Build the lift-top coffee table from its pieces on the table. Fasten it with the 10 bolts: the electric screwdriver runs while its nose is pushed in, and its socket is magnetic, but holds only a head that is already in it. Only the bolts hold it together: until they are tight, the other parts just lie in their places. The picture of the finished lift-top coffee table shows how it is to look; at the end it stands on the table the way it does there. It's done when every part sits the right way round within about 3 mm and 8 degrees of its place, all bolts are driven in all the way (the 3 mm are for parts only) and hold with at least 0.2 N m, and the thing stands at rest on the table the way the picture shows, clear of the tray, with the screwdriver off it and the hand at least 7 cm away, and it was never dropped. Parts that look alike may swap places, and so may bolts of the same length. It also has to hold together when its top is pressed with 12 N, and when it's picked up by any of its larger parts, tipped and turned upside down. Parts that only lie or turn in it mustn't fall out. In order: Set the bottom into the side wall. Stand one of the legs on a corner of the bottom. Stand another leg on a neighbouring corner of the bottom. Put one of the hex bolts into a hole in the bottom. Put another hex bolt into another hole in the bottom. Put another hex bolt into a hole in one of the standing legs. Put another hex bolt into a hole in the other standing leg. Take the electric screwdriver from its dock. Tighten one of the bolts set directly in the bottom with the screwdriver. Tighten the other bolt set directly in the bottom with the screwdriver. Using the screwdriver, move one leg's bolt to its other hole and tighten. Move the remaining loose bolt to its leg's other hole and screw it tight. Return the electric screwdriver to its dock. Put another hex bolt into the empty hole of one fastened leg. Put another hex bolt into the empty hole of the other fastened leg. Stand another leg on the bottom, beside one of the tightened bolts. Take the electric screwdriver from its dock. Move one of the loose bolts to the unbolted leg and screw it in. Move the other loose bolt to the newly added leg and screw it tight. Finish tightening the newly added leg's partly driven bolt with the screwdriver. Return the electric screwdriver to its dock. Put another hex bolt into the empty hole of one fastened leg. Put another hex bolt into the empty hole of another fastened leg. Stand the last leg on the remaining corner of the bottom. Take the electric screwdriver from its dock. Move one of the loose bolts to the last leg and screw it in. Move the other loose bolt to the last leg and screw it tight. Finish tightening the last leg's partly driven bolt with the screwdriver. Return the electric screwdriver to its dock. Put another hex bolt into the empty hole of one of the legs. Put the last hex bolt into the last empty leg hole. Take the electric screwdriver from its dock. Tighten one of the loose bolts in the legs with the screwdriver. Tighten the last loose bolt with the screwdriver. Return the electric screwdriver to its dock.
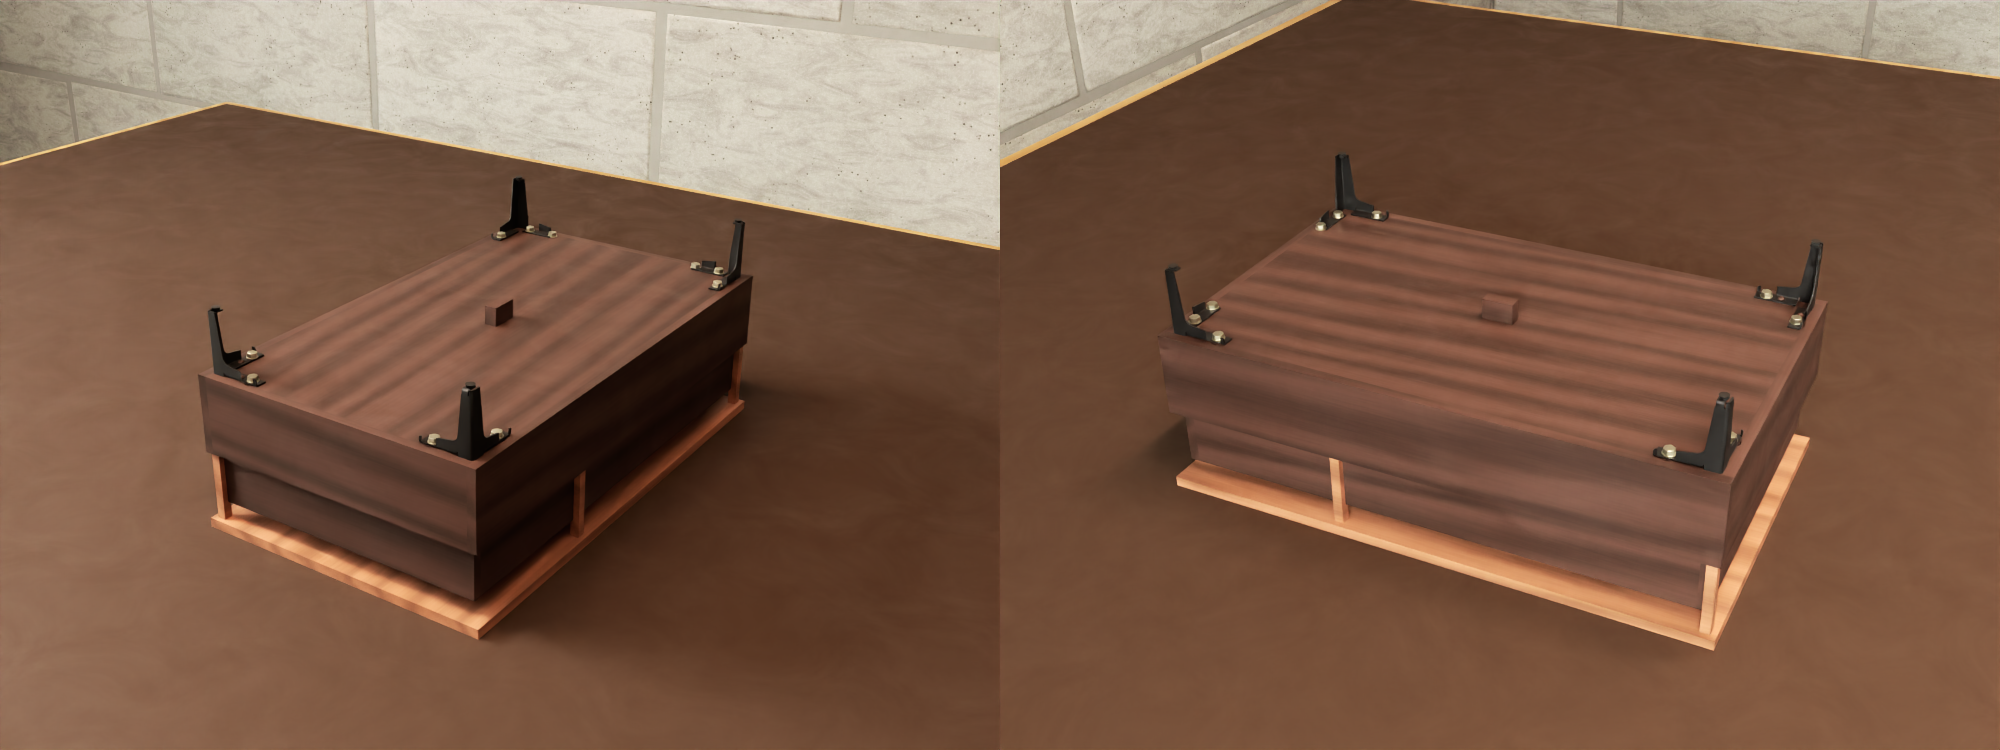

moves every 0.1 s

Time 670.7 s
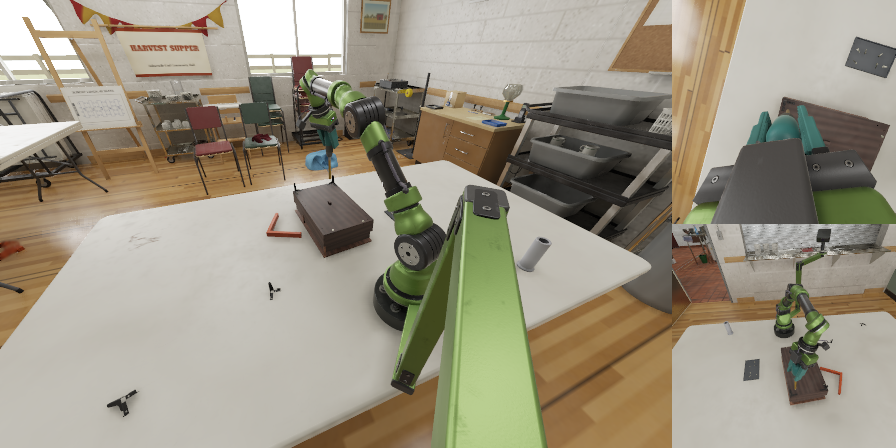C537 R500573473525592529577500436039e520530388

hold
hold
hold
hold
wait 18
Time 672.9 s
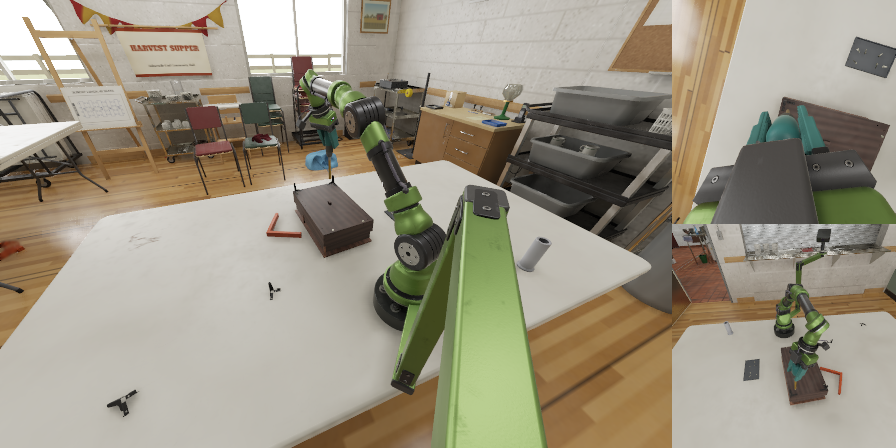C537 R500573473525592529577500436039e520530388

hold
hold
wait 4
R497503504
R495507508
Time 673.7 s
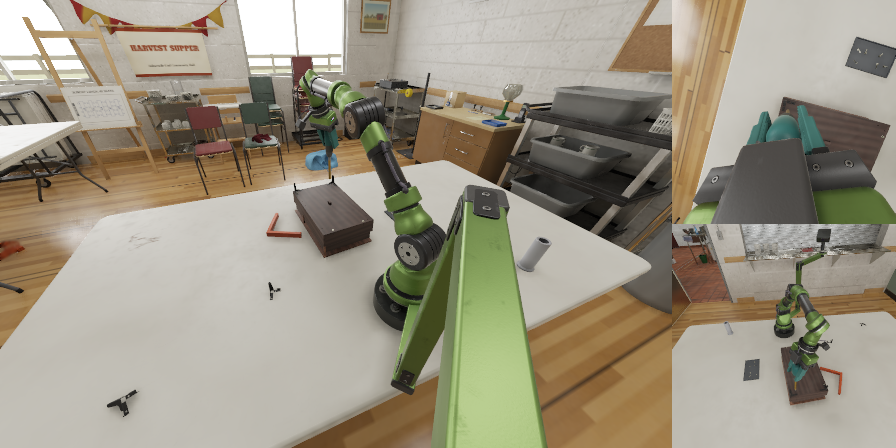C537 R499574474525592529577500436039e519531388

R495510508
R497509505
R499505502
hold
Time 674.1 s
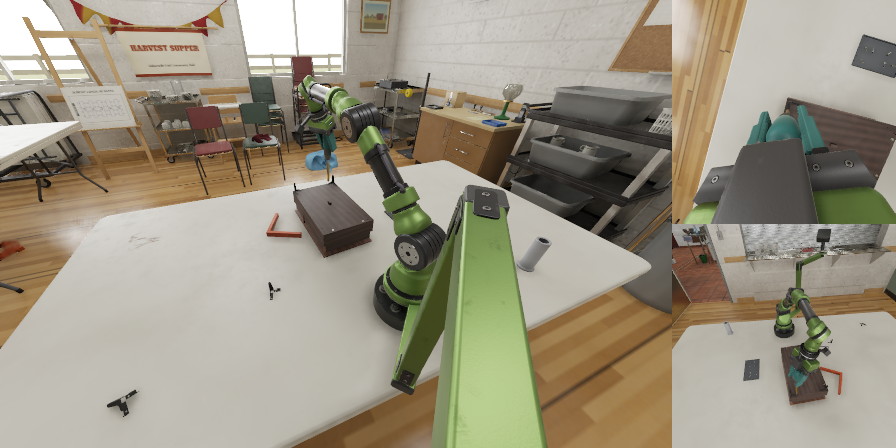C537 R498578477525592529577500436039e518534391

hold
hold
Re495501498
hold
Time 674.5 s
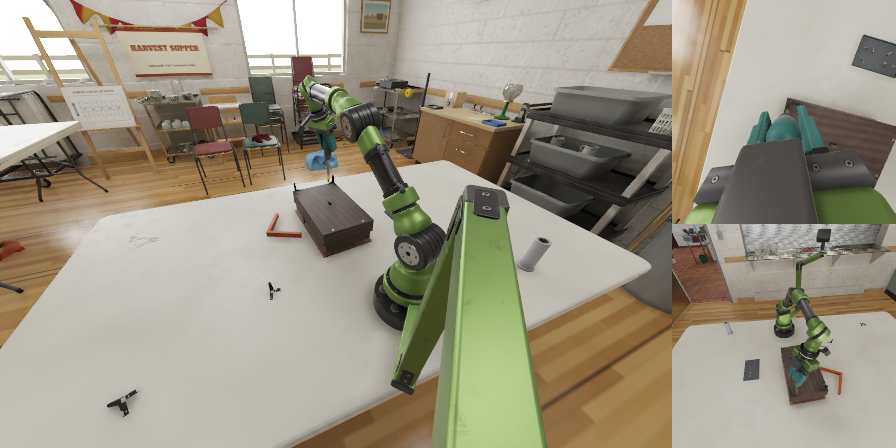C537 R498578477525592529577500436039e517534390

hold
hold
hold
hold
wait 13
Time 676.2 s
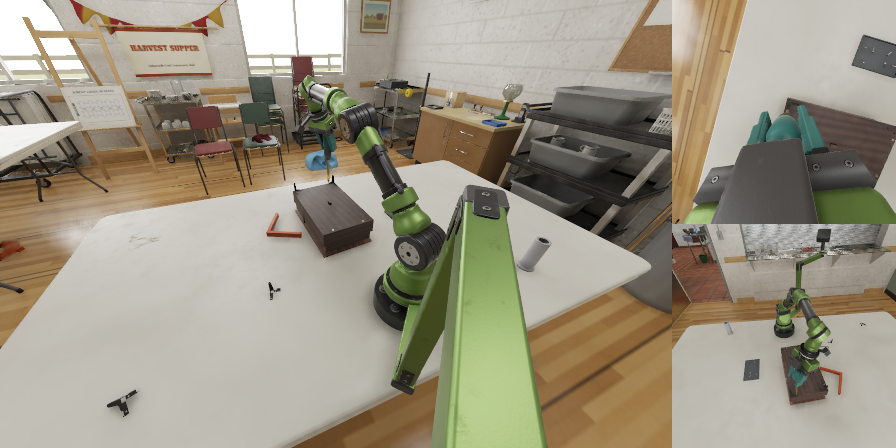C537 R498578477525592529577500436039e517534390

hold
hold
hold
hold
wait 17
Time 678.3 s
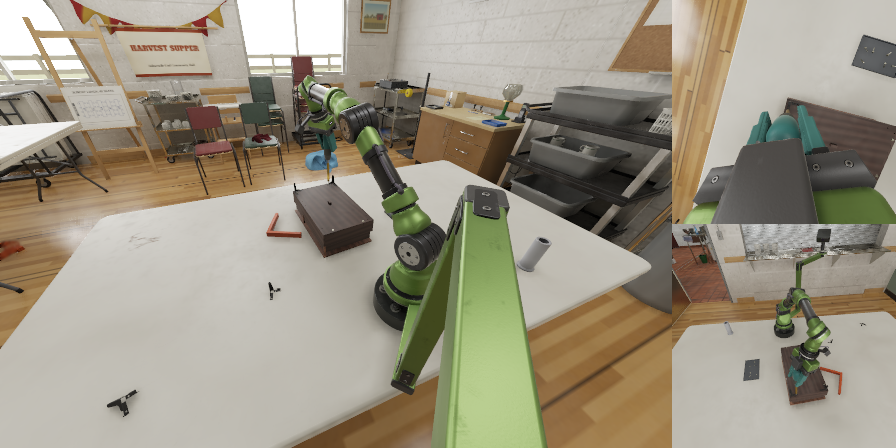C537 R498578477525592529577500436039e517534390

hold
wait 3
R499500500
hold
R500500500
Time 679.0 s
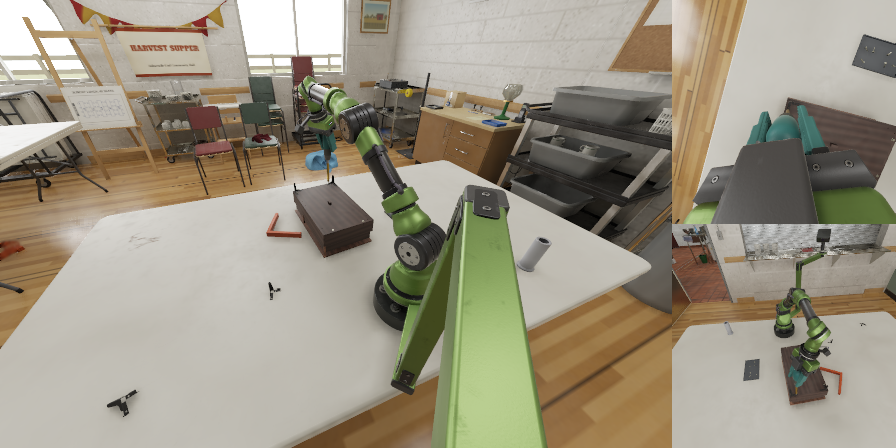C537 R498578477525592529577500436039e517534390

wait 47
R499500500
hold
hold
hold
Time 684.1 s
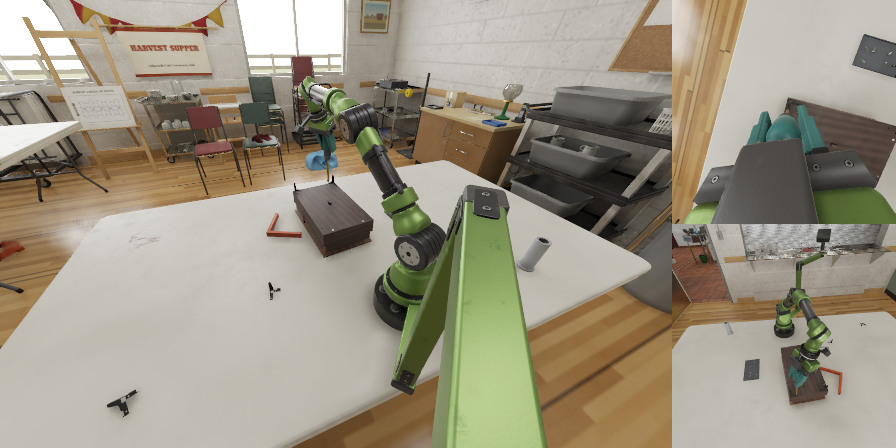C537 R498578477525592529577500436039e517534390

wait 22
R500500500
R500501500
hold
R500501500
hold
hold
hold
hold
hold
hold
hold
hold
hold
R500500500
hold
hold
hold
hold
hold
R500501500
hold
hold
hold
Re492502497
hold
hold
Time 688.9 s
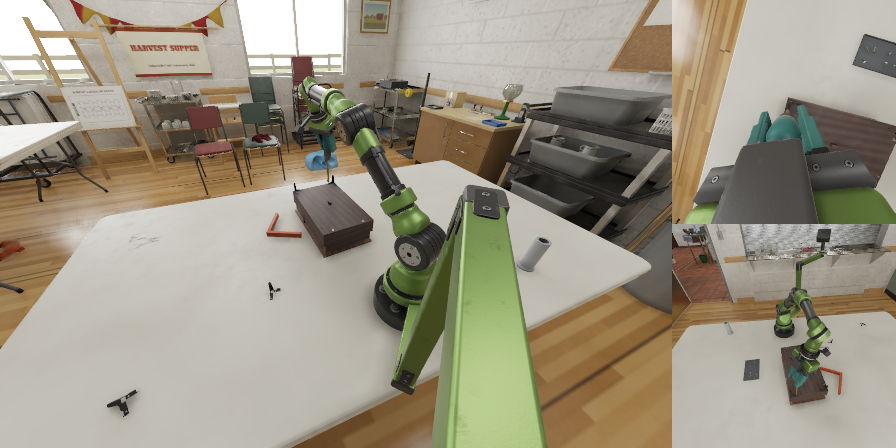C537 R498578477524592529577500436039e515535389

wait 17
R500500500
R500498500
R500497500
hold
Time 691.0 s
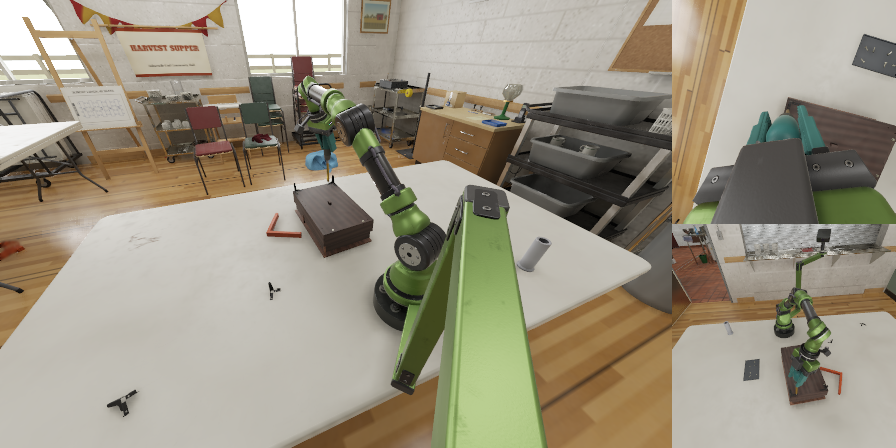C537 R498578477525593529577499436039e515535390

hold
R500498500
hold
hold
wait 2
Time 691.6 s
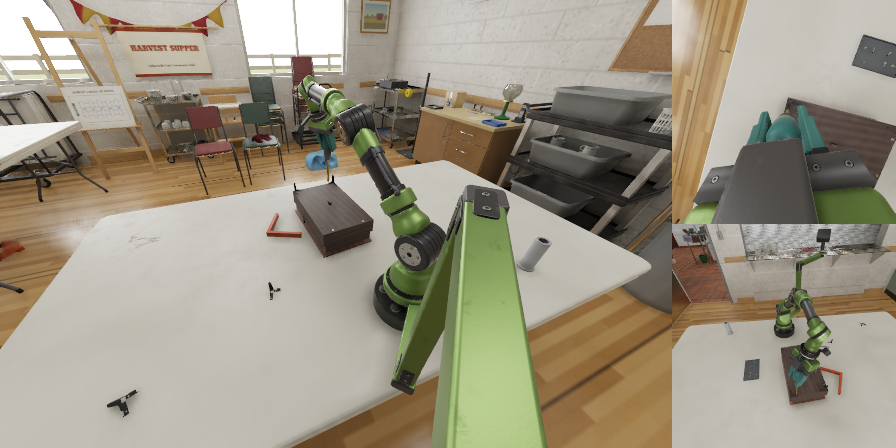C537 R498577477525592529577500436039e515535390

hold
hold
hold
hold
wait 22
